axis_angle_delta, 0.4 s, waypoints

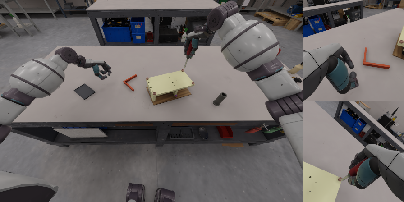R 893 -147 240, 0 -1 -100, 93 37 0, 22, tips 21 36 153, 34 78 155, 9 77 154. L 748 410 98, -14 -41 -90, -98 19 7, 4, tips 25 -41 133, 26 -76 136, 9 -54 93. Base. Head 8 54. Camera 217 12 598, 58 8 -81, 14 -99 0

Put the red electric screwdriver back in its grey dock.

right position: -10.4 -12.8 1.6; rotation: 0.25 -0.08 0.97 3.7; gripper: 0.6; thumb: 0.5 2.7 -0.9; index: -0.3 -1.5 -0.5; middle: -0.1 -0.9 -0.4
left position: -0.1 -0.1 0.1; rotation: 0.82 -0.57 0.01 0.1; thumb: 0.0 0.0 0.0; index: 0.0 -0.1 -0.1; middle: 0.0 0.0 -0.1
base: 0.0 0.0 0.0
head: -0.2 0.0
